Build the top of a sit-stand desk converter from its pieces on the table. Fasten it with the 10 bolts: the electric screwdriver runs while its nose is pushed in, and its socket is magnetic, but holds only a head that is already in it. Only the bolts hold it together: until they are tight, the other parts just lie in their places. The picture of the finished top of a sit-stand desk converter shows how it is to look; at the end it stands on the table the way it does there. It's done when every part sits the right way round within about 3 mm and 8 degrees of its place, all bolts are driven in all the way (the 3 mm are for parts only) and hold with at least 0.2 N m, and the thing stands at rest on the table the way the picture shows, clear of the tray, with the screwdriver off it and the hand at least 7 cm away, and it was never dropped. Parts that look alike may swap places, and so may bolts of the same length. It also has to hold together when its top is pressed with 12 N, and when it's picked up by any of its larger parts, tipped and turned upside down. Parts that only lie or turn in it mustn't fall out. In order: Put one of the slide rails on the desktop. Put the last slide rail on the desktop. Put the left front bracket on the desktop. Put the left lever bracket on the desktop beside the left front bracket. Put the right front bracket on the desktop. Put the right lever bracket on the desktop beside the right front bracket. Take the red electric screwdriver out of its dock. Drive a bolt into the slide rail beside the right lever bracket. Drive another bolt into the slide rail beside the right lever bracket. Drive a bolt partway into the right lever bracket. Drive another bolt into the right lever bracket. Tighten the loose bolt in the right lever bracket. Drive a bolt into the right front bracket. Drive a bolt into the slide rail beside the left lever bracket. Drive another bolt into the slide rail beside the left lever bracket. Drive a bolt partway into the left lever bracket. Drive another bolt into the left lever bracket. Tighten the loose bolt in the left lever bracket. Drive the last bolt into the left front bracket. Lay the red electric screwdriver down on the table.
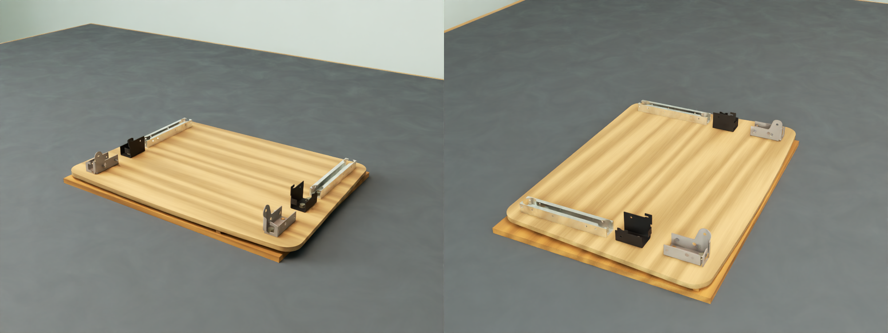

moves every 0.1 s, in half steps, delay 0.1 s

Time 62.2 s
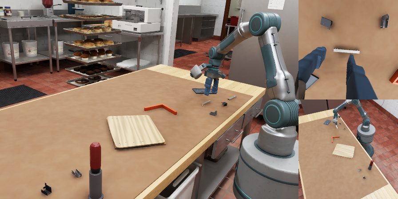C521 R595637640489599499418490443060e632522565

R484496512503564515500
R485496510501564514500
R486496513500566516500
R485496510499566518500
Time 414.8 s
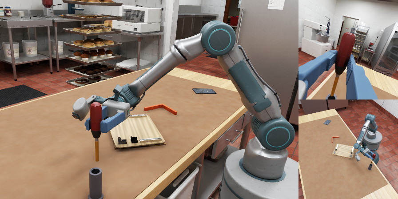C521 R464588422467500406406500533030e561529481

B500454500
B500446500
B500440500
B500436500
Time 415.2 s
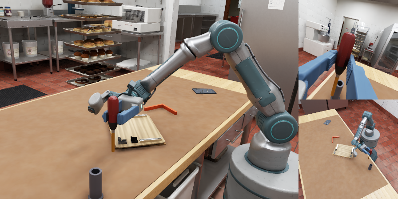C521 R474588436467500406406500533030e570529494

B500432500
B500430500
B500430500
B500431500
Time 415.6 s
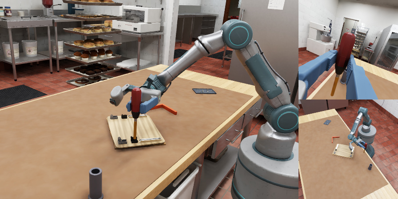C521 R490588459467500406406500533030e587529517

B500433500
B500438500
B501444500
B501450500
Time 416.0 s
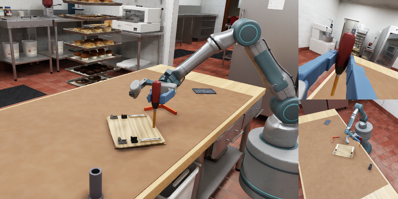C521 R507588483467500406406500533030e603529540

B500458500
B500467500
B500477499
B500487500
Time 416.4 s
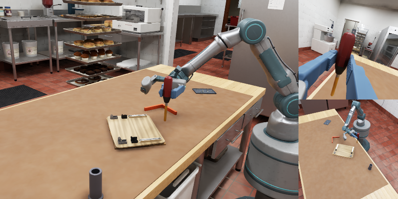C521 R518588497467500406406500533030e614529555

hold
hold
hold
hold
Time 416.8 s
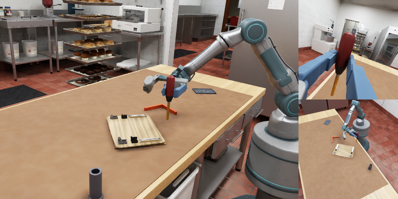C521 R519588500467500406406500533030e616529557

hold
hold
hold
hold
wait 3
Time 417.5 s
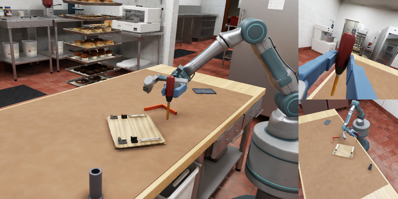C521 R519588500467500406406500533030e616529557

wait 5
R507498508501500498500
R514502524504502497500
R527508547507504495500
R540514568512506491500
R546518585516506488500
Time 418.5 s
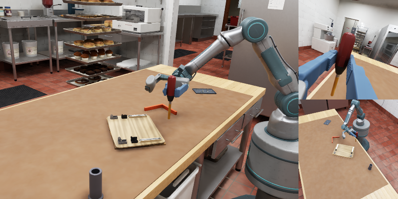C521 R522589505465503406406501535030e618527559

R551518593517506486500
R552520595517508486500
R552520595517508486500
R551522593517508486500
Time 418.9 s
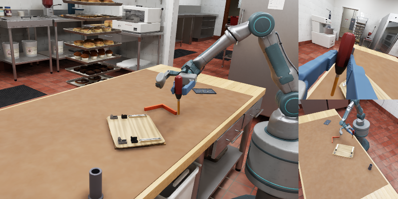C521 R532594524461517410409506540030e628521566

R551524593518510485500
R554524596518512485500
R557526603516512484500
R558528606517512482500
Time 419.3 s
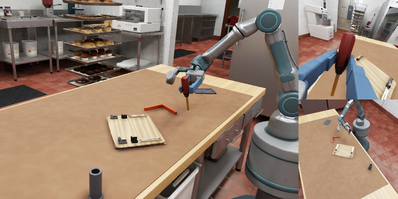C521 R543599544457532416413510548030e638517571

R554526604517512482500
R554522601518512485500
R552522600516514484500
R551522602516514484500
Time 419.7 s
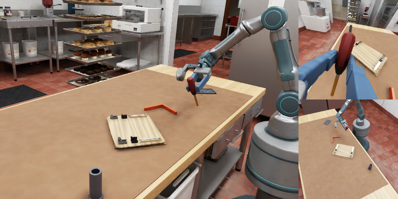C521 R555605566454546424419513557030e647514575

R552520600517514482500
R553520598517514482500
R554522596516516484500
R556524597514516483500
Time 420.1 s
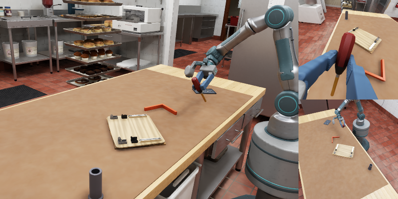C521 R566610587453560435428516567030e653513578

R556524600514516483500
R555522602517516482500
R555522599517518482500
R556522597514518483500
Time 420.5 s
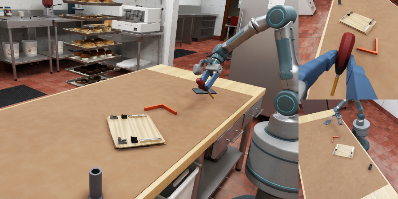C521 R578616608454571448438517577030e657513582

R557522596514518483500
R557520596515516481500
R555518595515518481500
R556518597514518483500
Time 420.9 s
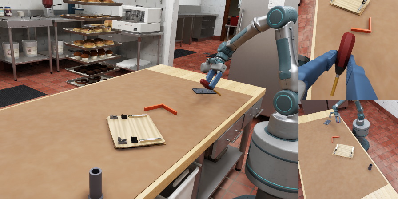C521 R590621628457582461451515586030e659514587

R559520604515520481500
R561520607515520481500
R557520603515520481500
R555520599515520481500
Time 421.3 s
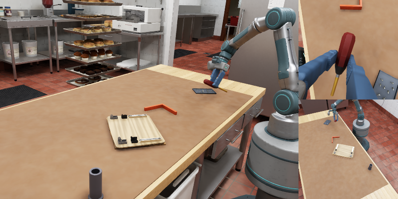C521 R602625650464590475465512593030e661516593

R551520597515520481500
R549522589513518484500
R542530572511514488500
R530538549508510490500
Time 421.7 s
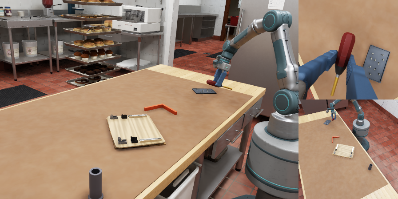C521 R613631670473595488480507598030e661520601

R516544525
R506540510504502497500
R502528501
R498514499
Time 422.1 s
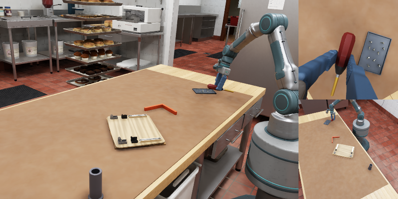C521 R618641677477597493484504599030e660524608

R499504497
hold
hold
hold
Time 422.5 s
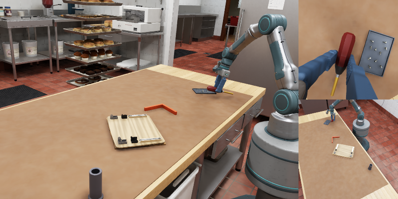C521 R617642677477597493484504599030e660524608

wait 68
R498494499
R490488506499502502500
R475482516498508503500
R448478535496514507500
R425480552494520510500
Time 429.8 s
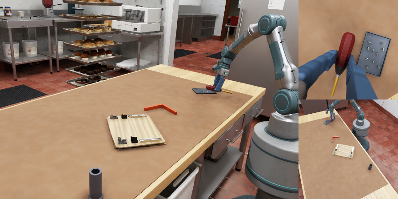C521 R615641679475597493487504599030e659525609

R413484566493526512500
R409486568494528515500
R409486568496528516500
R409486568496528516500
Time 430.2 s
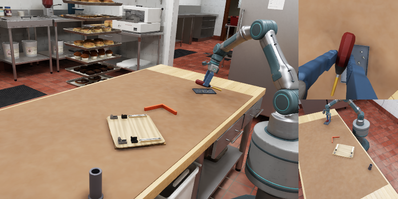C521 R598638693467594493504509600030e652534618

R412486568496528516500
R424488563497526514500
R455494544497518510500
R483502523499510506500
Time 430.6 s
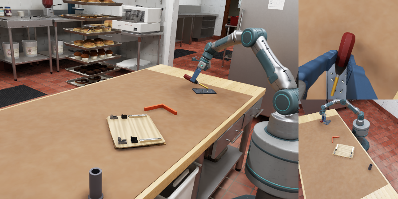C521 R580636707457590497522514596030e646546627

R502508505
R511510497
R510508494
R507504495
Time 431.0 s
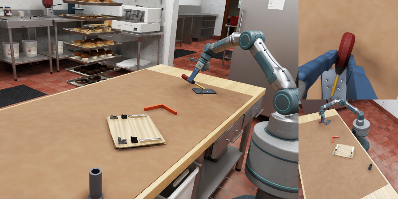C521 R578639710455589498526515595030e645548629

hold
hold
hold
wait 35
R504496497500502500500
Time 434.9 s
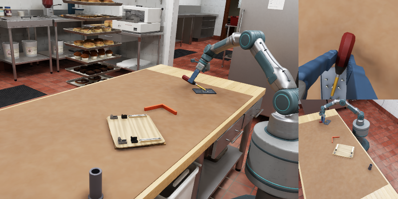C521 R579640710455589498526515595030e645548629

R512500500502508501500
R516502500502510501500
R514500499
R509498496501502498500
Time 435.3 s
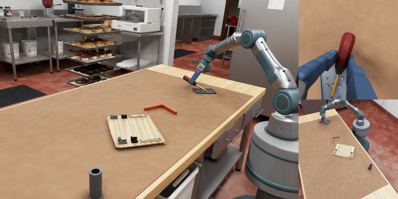C521 R581641710454589501531515594030e646546628

hold
hold
hold
hold
hold
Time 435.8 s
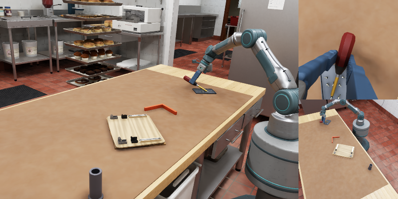C521 R582641710455589502531514594030e647546628

hold
hold
R501498498
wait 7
R504496497
R509498496
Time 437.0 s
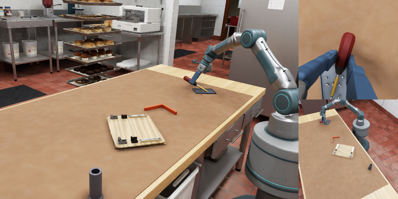C521 R582641710455590501531514594030e647546628

R512498495500500500500
R508498493
R505498491500500500500
R505498491
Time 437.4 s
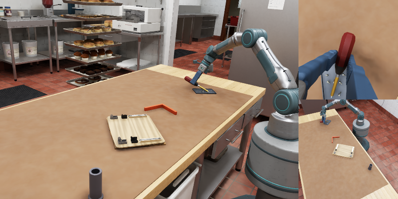C521 R584642709456590501531514594030e647545628

R504498493500500500500
R506498497
R509498496500500500500
R515498494
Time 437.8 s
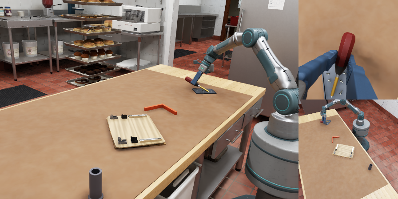C521 R585642709457590501532514594030e648545627

R519496490
R522496489500500500500
R524498490
R522498489
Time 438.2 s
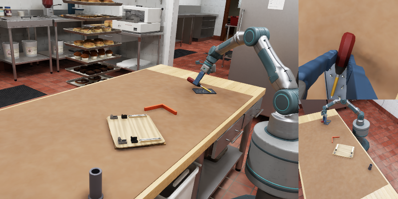C521 R589642707457590500532514594030e649543627

R519498490
R514498492500500500500
R505498487500492500500
R497498477500480500500
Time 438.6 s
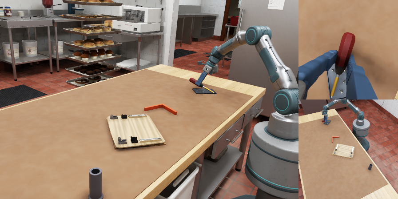C521 R592642705458591500531515594030e651541626

R494496469500472500500
R496496470502472501500
R499498477500480500500
R501502487499492497500
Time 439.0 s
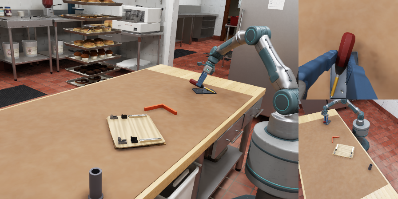C521 R591643700459591492513514598030e650541625

R499502497499498497500
hold
hold
hold
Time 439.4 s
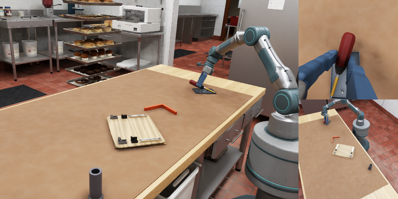C521 R591643700462592491512515598030e649542626

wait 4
R504496497
hold
hold
R502498497500500500500
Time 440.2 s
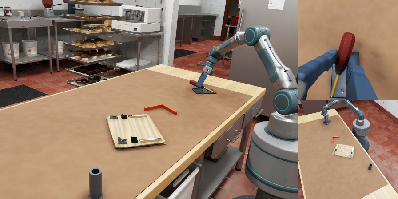C521 R592643699462592491512515598030e650542626

hold
hold
hold
hold
R502498497495498502500
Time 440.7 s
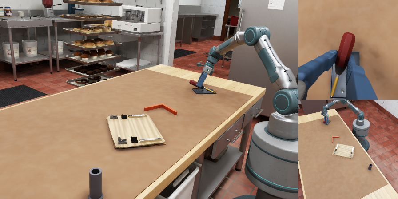C521 R592643699462592491512515598030e650542626

R500498496489496503500
R501498498500500500500
R504494500520508497500
R504494497522508498500
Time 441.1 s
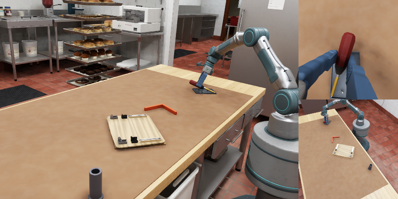C521 R591644700462592490512516598030e649544627

R504496497510504499500
R498494499
R494488499
R485482498502500501500
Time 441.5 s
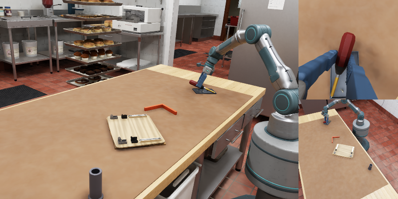C521 R591643700463593497514508599030e650539623

R474482502
R470482504502500501500
R472484505502500501500
R481486501
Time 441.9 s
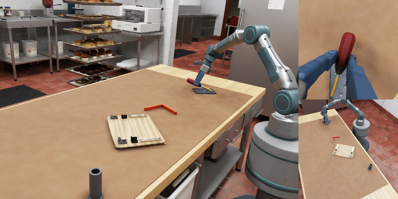C521 R586640701463593499514507599030e648540623

R492492498502500501500
hold
hold
hold
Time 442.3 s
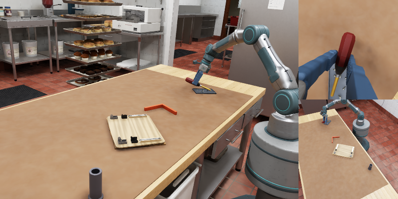C521 R584640701463593499514507599030e647540623

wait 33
R498492499
R495482502
R488468505
R480444512
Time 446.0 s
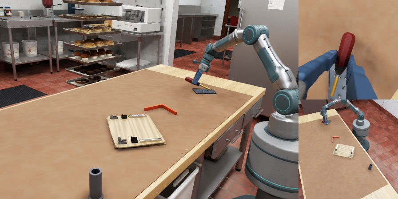C521 R584638702463593499514507599030e646540623

R473428515
R472432505505490498500
R475450488511478497500
R479474463517460494500
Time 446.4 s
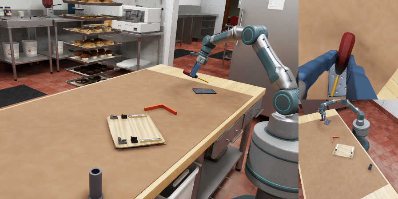C521 R578625704464593500509504599030e645540622

R486494442522446489500
R495506431525440489500
R505510429525438489500
R515516433523436488500
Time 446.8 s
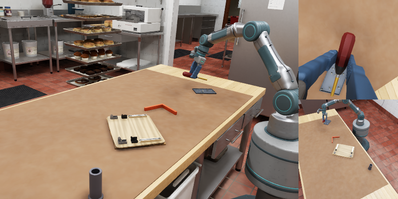C521 R576625692470595502470488595030e643534614

R524518436521436487500
R531520440519438486500
R539518446519438486500
R545520452518436485500
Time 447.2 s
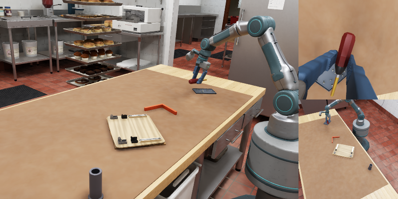C521 R581630680478597506429480567030e645527605

R551520458518434485500
R558520466516436484500
R562518475514436483500
R566516484515436481500
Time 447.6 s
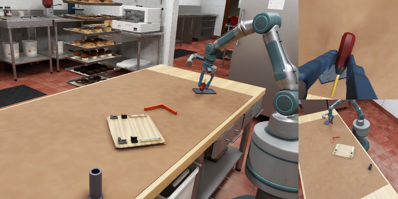C521 R594636671486599510403484517030e649521598

R568514492515436481500
R571508500512436482500
R572506510511436481500
R569502520510436478500
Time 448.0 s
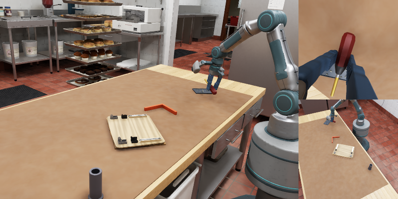C521 R607639671492599513404496474030e653519596

R565498527510436478500
R558492535510436478500
R555488542508436477500
R550484551507434474500
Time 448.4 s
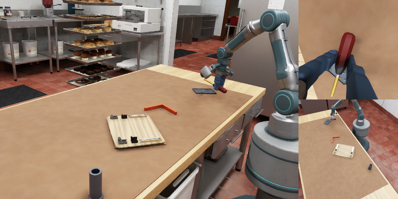C521 R620639678499598518427512432030e656519597

R548480559508432473500
R539476561506432473500
R530472560506436473500
R517470564504438472500
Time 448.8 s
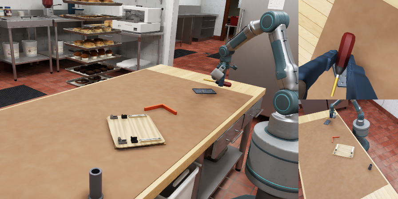C521 R629635690507597523473524407030e658520601

R509468567504438472500
R498466570501438473500
R491464570502438471500
R481466567500440470500
